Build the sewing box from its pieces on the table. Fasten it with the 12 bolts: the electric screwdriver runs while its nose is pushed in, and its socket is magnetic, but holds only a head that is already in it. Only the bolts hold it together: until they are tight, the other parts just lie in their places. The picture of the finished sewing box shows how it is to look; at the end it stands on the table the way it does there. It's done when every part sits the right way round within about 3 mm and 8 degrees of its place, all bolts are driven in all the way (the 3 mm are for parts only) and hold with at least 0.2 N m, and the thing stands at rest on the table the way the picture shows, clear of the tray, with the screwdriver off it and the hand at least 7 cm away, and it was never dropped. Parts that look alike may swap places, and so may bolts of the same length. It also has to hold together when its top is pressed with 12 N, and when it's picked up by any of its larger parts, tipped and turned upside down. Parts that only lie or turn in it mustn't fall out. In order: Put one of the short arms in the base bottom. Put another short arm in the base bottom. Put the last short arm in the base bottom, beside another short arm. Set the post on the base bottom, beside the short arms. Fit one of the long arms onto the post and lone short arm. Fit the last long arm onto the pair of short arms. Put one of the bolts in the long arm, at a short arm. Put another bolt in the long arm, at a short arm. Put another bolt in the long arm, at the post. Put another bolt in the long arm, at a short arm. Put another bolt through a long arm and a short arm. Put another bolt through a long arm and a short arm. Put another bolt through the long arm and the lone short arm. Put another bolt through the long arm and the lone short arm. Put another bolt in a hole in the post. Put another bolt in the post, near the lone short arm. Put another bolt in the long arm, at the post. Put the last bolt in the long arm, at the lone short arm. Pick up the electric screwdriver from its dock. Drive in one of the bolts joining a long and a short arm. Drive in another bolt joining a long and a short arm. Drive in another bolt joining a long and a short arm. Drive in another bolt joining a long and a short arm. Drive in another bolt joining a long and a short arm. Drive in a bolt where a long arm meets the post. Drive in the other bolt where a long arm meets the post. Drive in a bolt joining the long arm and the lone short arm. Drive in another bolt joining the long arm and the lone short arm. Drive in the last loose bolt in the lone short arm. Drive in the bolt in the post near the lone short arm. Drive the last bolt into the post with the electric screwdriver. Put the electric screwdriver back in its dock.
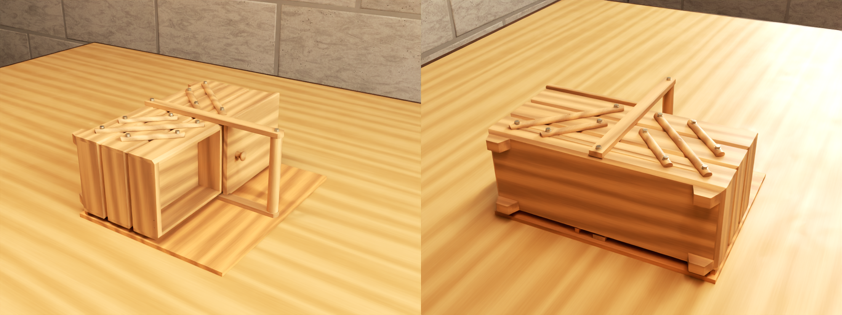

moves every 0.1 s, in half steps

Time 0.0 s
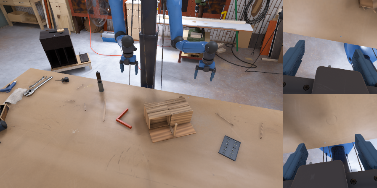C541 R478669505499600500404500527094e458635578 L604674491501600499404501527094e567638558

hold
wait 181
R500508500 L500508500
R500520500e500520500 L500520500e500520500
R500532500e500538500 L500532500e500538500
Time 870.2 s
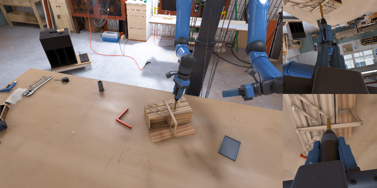C541 R552672446486598490533495406033e567628529 L605646420416547527452460422010e666615482

hold
R500500500
hold
R501500502
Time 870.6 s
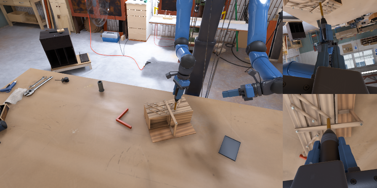C541 R552672445486598490533495406033e567628529 L605646420416547527452460422010e666615482

R499502498502500499500
R499502496504500499500
R497502497504500499500
R496502495506500498500
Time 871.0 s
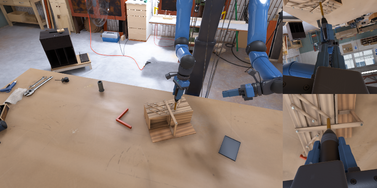C541 R551672444487599492533497406033e567627528 L605646420416547527452460422010e666615482

R496502495506500498500
R496504495504500499500
R499502496502500499500
hold
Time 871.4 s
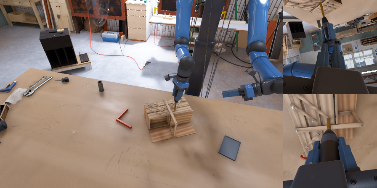C541 R551673443488599495533500406033e566626525 L605646420416547527452460422010e666615482

R501502502
R501504502
hold
R501506502
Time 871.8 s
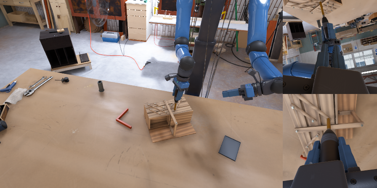C541 R551673443488599495533499406033e566626525 L605646420416547527452460422010e666615482

hold
hold
hold
hold
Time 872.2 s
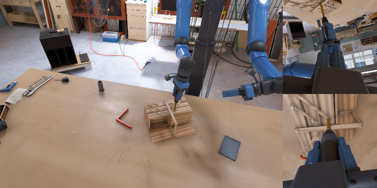C541 R551673444488599495533499406033e566626525 L605646420416547527452460422010e666615482

hold
R500506500
hold
hold
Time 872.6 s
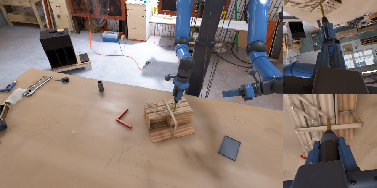C541 R551673443488599495533499406033e566626525 L605646420416547527452460422010e666615482

hold
hold
hold
hold
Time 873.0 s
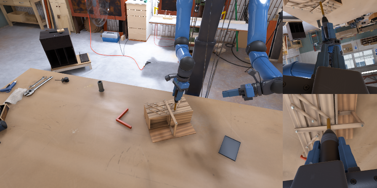C541 R551673443488599495533500406033e566626525 L605646420416547527452460422010e666615482

hold
hold
hold
hold
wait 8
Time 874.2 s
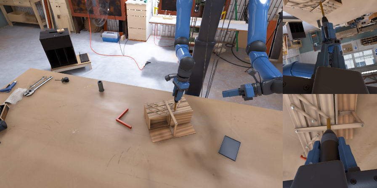C541 R551673443488599495533500406033e566626525 L605646420416547527452460422010e666615482

R499506503
hold
hold
hold
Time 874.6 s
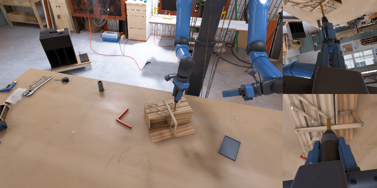C541 R551673444488599495533499406033e566626525 L605646420416547527452460422010e666615482

R500506500
hold
hold
hold
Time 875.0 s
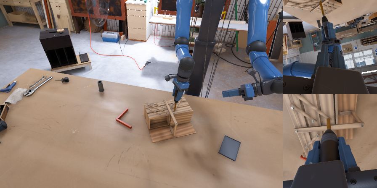C541 R551673443488599495533499406033e566626525 L605646420416547527452460422010e666615482

R500506500
hold
hold
R500506500
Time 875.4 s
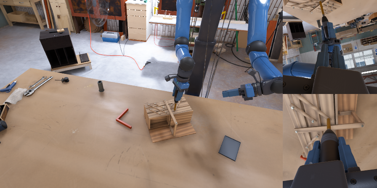C541 R551674443488599495533500406033e566626525 L605646420416547527452460422010e666615482

hold
R501506502
hold
hold
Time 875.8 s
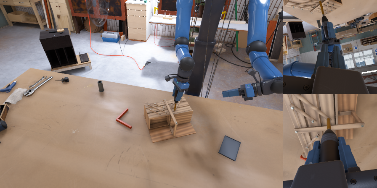C541 R551674443488599495533499406033e566626525 L605646420416547527452460422010e666615482

hold
R501506502
hold
R499506503
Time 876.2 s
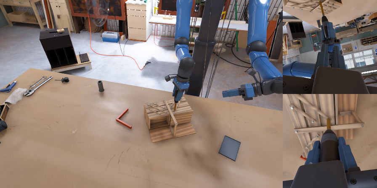C541 R551674443488599495533499406033e566626525 L605646420416547527452460422010e666615482

hold
R499508503
hold
R500506500
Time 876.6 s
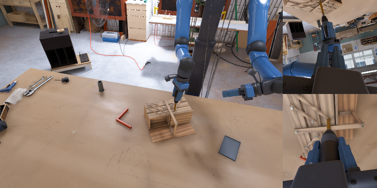C541 R551674444488599495533499406033e566626525 L605646420416547527452460422010e666615482

R500506500
hold
R500508500
hold
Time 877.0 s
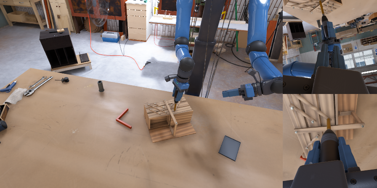C541 R551675443488599495533499406033e566626525 L605646420416547527452460422010e666615482

hold
R501506502
hold
hold
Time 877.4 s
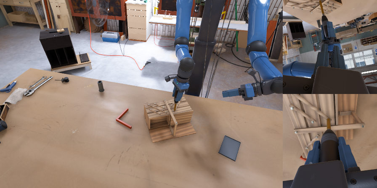C541 R551675443488599495533499406033e566626525 L605646420416547527452460422010e666615482

hold
hold
hold
hold
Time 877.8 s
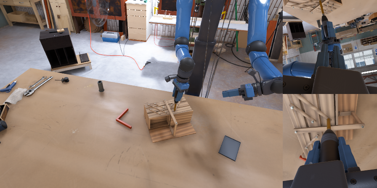C541 R551675443488599495534500406033e566626525 L605646420416547527452460422010e666615482

hold
hold
hold
hold
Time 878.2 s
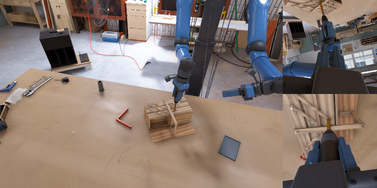C541 R551675443488599495533499406033e566626525 L605646420416547527452460422010e666615482

hold
hold
hold
hold
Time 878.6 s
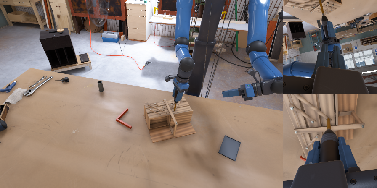C541 R551675443488599495533499406033e566626525 L605646420416547527452460422010e666615482

hold
hold
hold
hold
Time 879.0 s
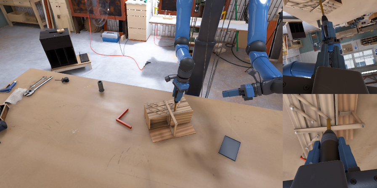C541 R551675443488599495533499406033e566626525 L605646420416547527452460422010e666615482

hold
hold
hold
hold
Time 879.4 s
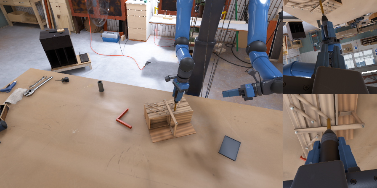C541 R551675443488599495533499406033e566626525 L605646420416547527452460422010e666615482

hold
hold
R500504500
R501492502
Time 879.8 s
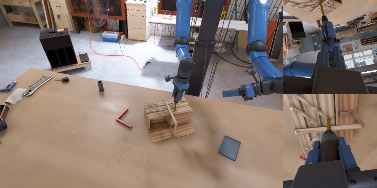C541 R551675443488599495533499406033e566626525 L605646420416547527452460422010e666615482

R502476506
R514474524500498500500
R529478546500494500500
R544486571500492500500
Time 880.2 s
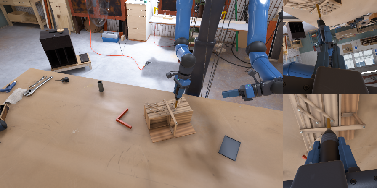C541 R554671448488599495535499406033e568629530 L605646419416547527452460422010e666615482

R552486582500494500500
R553490584500494500500
R550492577502492499500
R538496558502494499500
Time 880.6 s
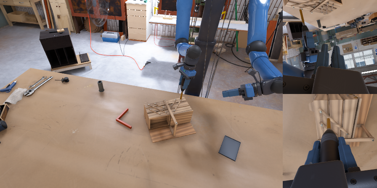C541 R565668466488599494540499409033e571635546 L605646420416547527452460422010e666615482

R526496537
R514498518
R505498507
hold
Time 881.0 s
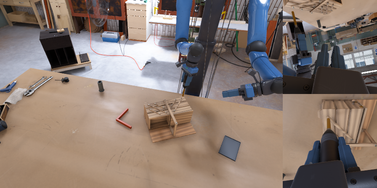C541 R569668472488599494541500409033e572637550 L605646420416547527452460422010e666615482

hold
hold
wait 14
R496500501499498498500
R493504503497498497500
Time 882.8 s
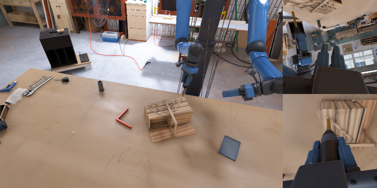C541 R568668472489599494542499409033e572637550 L605646420416547527452460422010e666615482

R489506504493500494500
R484508504493500494500
R486508503494500496500
R494510502
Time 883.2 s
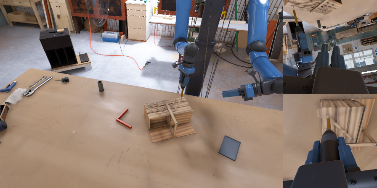C541 R565670472493599489542493409033e571637554 L605646420416547527452460422010e666615482

R500508500
R500504500
R500502500
hold
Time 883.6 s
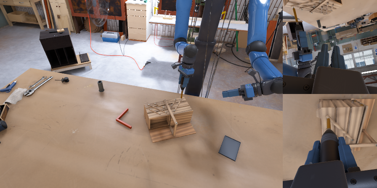C541 R565672472493599489542493409033e571638555 L605646420416547527452460422010e666615482

R503500501
hold
R500502500
R500504500
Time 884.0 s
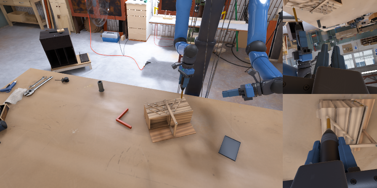C541 R565672472493599489542493409033e571638555 L605646420416547527452460422010e666615482

hold
R501506502
hold
R500506500
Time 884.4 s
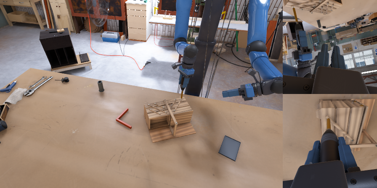C541 R566673472493599489542493409033e571638555 L605646420416547527452460422010e666615482

R500506500
R500506500
R500508500
hold
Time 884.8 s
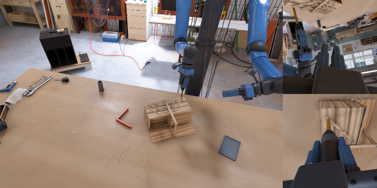C541 R566673472493599489542493409033e571638555 L605646420416547527452460422010e666615482

hold
hold
hold
hold
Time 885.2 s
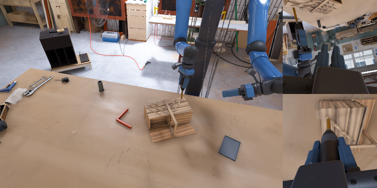C541 R566673472493599489542493409033e571638555 L605646420416547527452460422010e666615482

R500506500
hold
hold
hold
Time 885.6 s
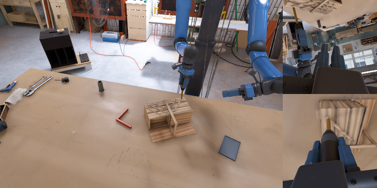C541 R566673472493599489542493409033e571638555 L605646420416547527452460422010e666615482

hold
hold
hold
hold
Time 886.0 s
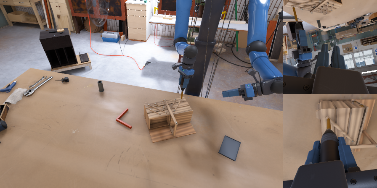C541 R566673472493599489542493409033e571638555 L605646420416547527452460422010e666615482

hold
hold
hold
hold
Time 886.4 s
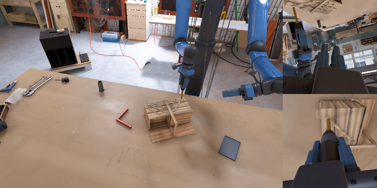C541 R566673472493599489542493409033e571638555 L605646420416547527452460422010e666615482

hold
hold
hold
hold
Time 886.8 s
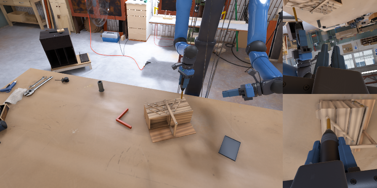C541 R566673472493599489542493409033e571638555 L605646420416547527452460422010e666615482

hold
R500504500
R502504499
R501506497503500501500
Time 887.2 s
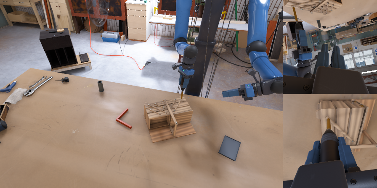C541 R566673472493599489542493409033e571638555 L605646420416547527452460422010e666615482

R501506497
R501506497503500501500
hold
R502506499501500502500
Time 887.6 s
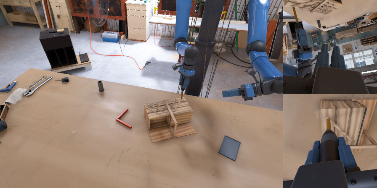C541 R566673471492599491542495409033e571637553 L605646420416547527452460422010e666615482

R502506499501500502500
R501506497
R501506497503500501500
R503506497
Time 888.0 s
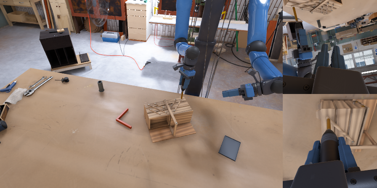C541 R566674471490599492542497409033e571637552 L605646420416547527452460422010e666615482

R502506499501502502500
R502506499
R502506499501500502500
hold
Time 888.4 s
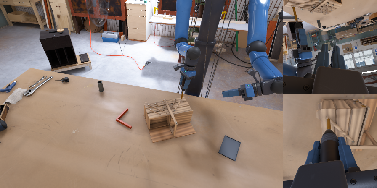C541 R567674471489599493542498409033e572637552 L605646420416547527452460422010e666615482

R502506499503500501500
hold
R500506500
hold
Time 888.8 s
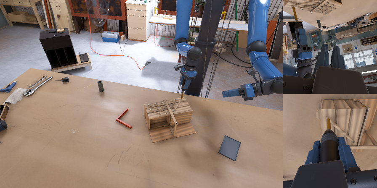C541 R567674471488599494542499409033e572637551 L605646420416547527452460422010e666615482

R500506500
R500508500
hold
hold
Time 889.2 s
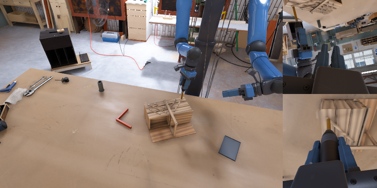C541 R567674471488599494541500409033e572637551 L605646420416547527452460422010e666615482

hold
R500508500
hold
hold
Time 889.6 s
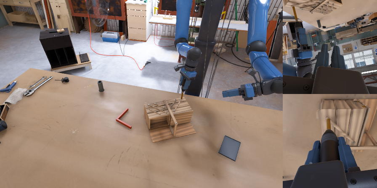C541 R567674471488599494541500409033e572637551 L605646420416547527452460422010e666615482

hold
hold
hold
hold
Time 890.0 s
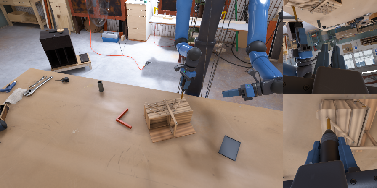C541 R567674471488599494542500409033e572637551 L605646420416547527452460422010e666615482

hold
hold
hold
hold
